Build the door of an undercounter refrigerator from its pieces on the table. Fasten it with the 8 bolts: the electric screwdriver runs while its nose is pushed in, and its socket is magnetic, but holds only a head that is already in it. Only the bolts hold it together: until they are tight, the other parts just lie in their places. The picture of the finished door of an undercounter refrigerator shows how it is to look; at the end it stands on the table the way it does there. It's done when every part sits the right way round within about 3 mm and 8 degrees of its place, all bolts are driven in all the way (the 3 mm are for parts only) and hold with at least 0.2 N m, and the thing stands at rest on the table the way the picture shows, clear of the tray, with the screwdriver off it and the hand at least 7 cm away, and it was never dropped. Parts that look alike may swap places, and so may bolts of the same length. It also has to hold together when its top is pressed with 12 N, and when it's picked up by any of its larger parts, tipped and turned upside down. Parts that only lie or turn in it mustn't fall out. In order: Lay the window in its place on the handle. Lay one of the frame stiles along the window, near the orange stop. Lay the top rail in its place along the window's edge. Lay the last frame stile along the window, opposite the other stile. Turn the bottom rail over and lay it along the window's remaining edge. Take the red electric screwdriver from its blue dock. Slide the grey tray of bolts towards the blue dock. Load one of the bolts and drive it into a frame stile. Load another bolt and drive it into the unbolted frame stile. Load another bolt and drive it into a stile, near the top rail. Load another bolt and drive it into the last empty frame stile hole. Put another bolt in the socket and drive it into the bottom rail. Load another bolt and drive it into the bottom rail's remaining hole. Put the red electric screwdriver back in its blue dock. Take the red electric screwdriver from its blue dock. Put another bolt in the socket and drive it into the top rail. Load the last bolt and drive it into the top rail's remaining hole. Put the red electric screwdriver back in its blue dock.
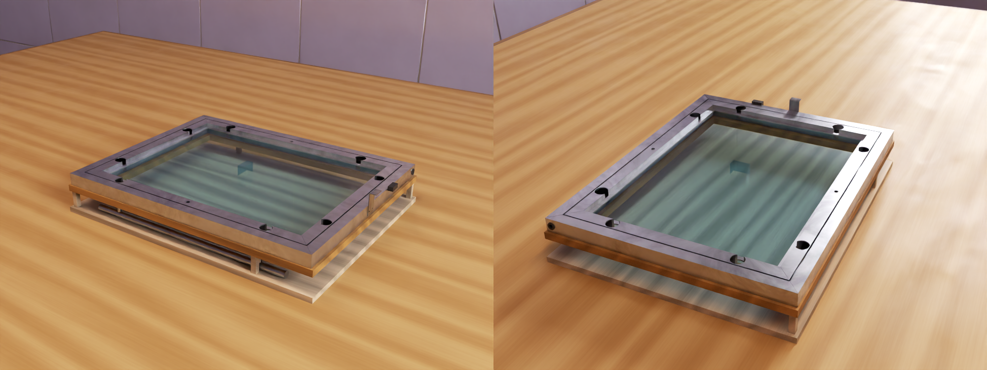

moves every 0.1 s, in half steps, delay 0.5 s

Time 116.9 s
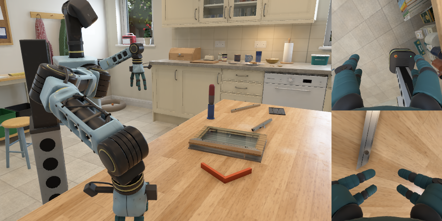C516 R483601366502595532507468595039t519472612i519528612m481528612r481472612e431529404 L458571625499600500546501411112t519566631i519434631m481434631r481566631e391549644

B519514445
B514511458
B508506474
hold
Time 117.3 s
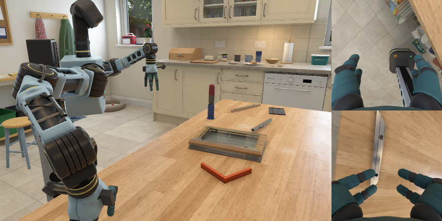C516 R461600363507595531522468592039t519472612i519528612m481528612r481472612e418529408 L480572622499600500530500405112t519566631i519434631m481434631r481566631e415549652

hold
hold
hold
hold
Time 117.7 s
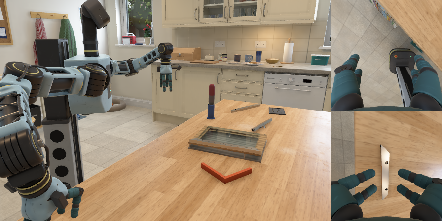C516 R442600363511595530536468588039t519472612i519528612m481528612r481472612e405529415 L500572617499600500516501401112t519566631i519434631m481434631r481566631e441549655

hold
hold
hold
R498498501
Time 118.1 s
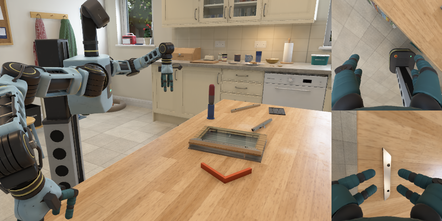C516 R441601363512595530537468587039t519472612i519528612m481528612r481472612e403529415 L500572616499600501515501401112t519566631i519434631m481434631r481566631e444549655

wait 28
R501500502t500503498i500497498m500497498r500503498
R512512501
R527530500t500503498i500497498m500497498r500503498
R547550497t500503498i500494497m500494497r500506497
R562564494t500509495i500486492m500486492r500514492
R569570495t500514491i500480486m500480486r500520486
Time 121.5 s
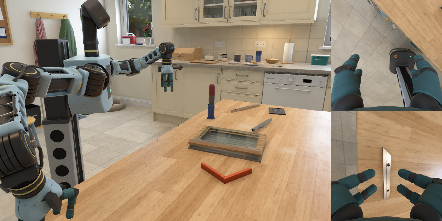C516 R441600363512595530537468587039t519472612i519528612m481528612r481472612e403529415 L500572616499600500515501401112t519566631i519434631m481434631r481566631e444549655

R566570499t500498501i500504501m500504501r500496501
R547558501
R529546504
R512534507t500496501
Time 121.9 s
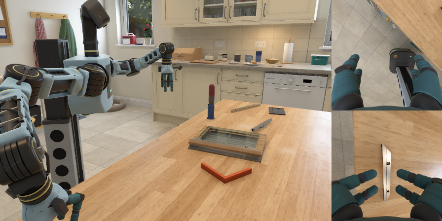C516 R445605363512595530536468587033t519475610i519525610m481524610r481475610e406531413 L500572616499600500515501401112t519566631i519434631m481434631r481566631e444549655

R505528511
R502518508
R500510504
hold
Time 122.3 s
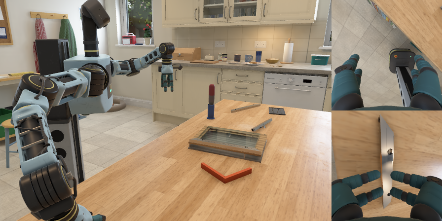C516 R456617362512595530536468587022t519479608i519518606m481518606r481482606e416537410 L500572616499600500515501401112t519566631i519434631m481434631r481566631e444549655

hold
Rt500499501r500499501
hold
hold
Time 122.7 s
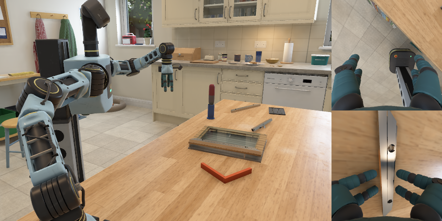C516 R458622363512595530537468587032t519476609i519525609m481525609r481476609e418538410 L500572616499600500515501401112t519566631i519434631m481434631r481566631e444549655

Rt500498502r500499502
hold
Rr500498502
Rt500498502
Rr500498502
Rt500498502
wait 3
Rt500501501i500498500m500498500r500501501
R499504503t500505500i500495500m500495500r500504500
Ri500493500m500493500r500505500
R500504504t500505500i500495500m500495500r500505500
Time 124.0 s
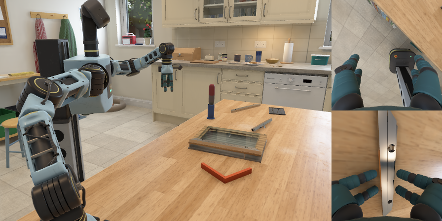C516 R458622363511595529537469588033t519476609i519525609m481525609r481476609e418538410 L500572616499600500515500401112t519566631i519434631m481434631r481566631e444549655

Rt500505500i500495500m500495500r500505500
R497502504t500505500i500500499m500497500r500505500
Rt500500499i500499499m500499499r500501500
Rt500501498i500495497m500496497r500503497
hold
Rm500496498r500503498
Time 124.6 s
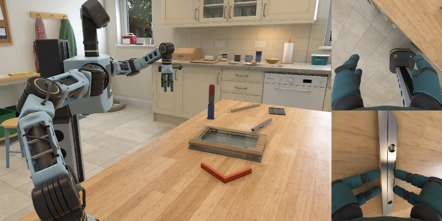C516 R458623363512595529537468588022t519481609i519519609m481519609r481480609e418539410 L500572616499600500515501401112t519566631i519434631m481434631r481566631e444549655

Ri500498500
Rt500502500i500498501r500503499
Rt500502499i500498500r500504498
Rt500503499i500497500m500497500r500505498
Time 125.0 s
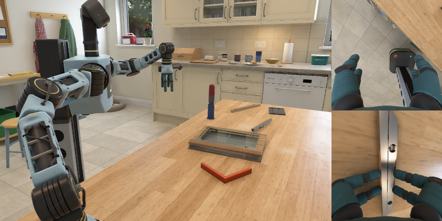C516 R458623364512595530536468588020t519483608i519519608m481518609r481482609e418539410 L500572616499600500515501401112t519566631i519434631m481434631r481566631e444549655

Rt500503499i500496499m500496499r500505498
Rt500503499i500495499m500495499r500506498
R498502501500500500500i500494498m500494498r500506497
Rt500504498i500493497m500494497r500507496
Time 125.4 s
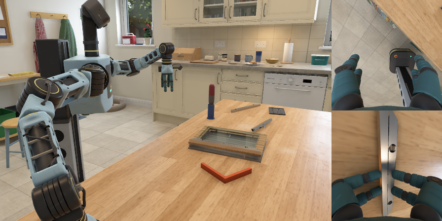C516 R458623364512595530537468587016t519483608i519516607m481516607r481483608e418539410 L500572616499600500515501401112t519566631i519434631m481434631r481566631e444549655

Rm500493496
Ri500492496m500492496r500508495
Rt500505497i500491495
Rm500491495r500509494
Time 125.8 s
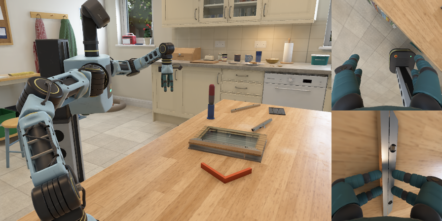C516 R458623364512595530537468587016t519484608i519516608m481516608r481484608e418539410 L500572616499600500515501401112t519566631i519434631m481434631r481566631e444549655

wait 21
R496498502
R496490502
R496470502e484492503
R496448502r500508495
R497432504
R498426501i500491494r500507496
R504434500502492499500
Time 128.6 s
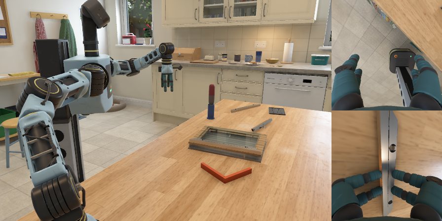C516 R458622364512595530537468587015t519485608i519516608m481516608r481484607e418539410 L500572616499600500515501401112t519566631i519434631m481434631r481566631e444549655

R512446501502484499500
R519466502502476499500
R523482502503470501500m500491493
R525494501503468501500
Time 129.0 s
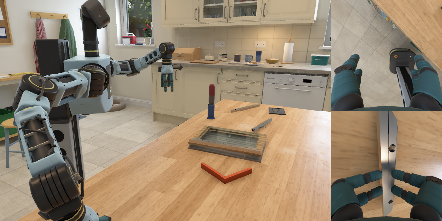C516 R458616364512595529537468587014t519485607i519516609m481516609r481485607e415536410 L500572616499600500515501401112t519566631i519434631m481434631r481566631e444549655

R526498503503466501500i500491493r500506497
R524500504502466499500
R524500504502466499500t500504498
R521500503502466499500
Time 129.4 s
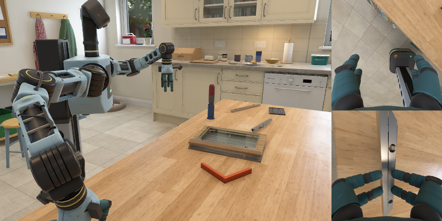C516 R460606364510595531530468590014t519485607i519516609m481516609r481486607e415533410 L500572616499600500515501401112t519566631i519434631m481434631r481566631e444549655

R522498505503468501500
R522498505503468501500
R524498504503466501500t500503499
R524498504500466500500m500490493
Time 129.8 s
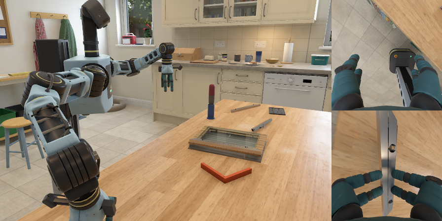C516 R465606364503594534512466593014t519485607i519516609m481516609r481486607e423534409 L500572616499600500515501401112t519566631i519434631m481434631r481566631e444549655

R524498504500466500500r500506498
R524498504500468500500
R524498504503466501500
R524500504503466501500i500491493
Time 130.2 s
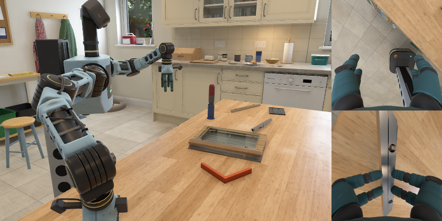C516 R468606365496594535494465593014t519486607i519516609m481516609r481486607e429536408 L500572616499600500515501401112t519566631i519434631m481434631r481566631e444549655

R524500504501466502500m500491492
R523498502501468502500
R521498503501470502500
R517498503501476502500
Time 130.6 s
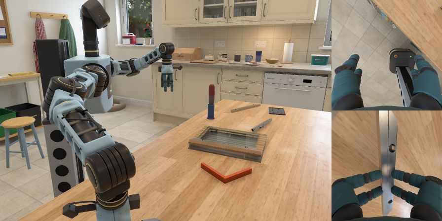C516 R473606365489593534475464590014t519485607i519515609m481515609r481485607e436538408 L500572616499600500515501401112t519566631i519434631m481434631r481566631e444549655

R511498504500484500500
hold
hold
hold
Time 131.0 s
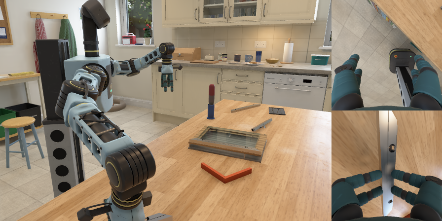C516 R477606365481593533458462582014t519485607i519515608m481515609r481485607e443540409 L500572616499600500515501401112t519566631i519434631m481434631r481566631e444549655

Rm500490492
R498498501
hold
hold
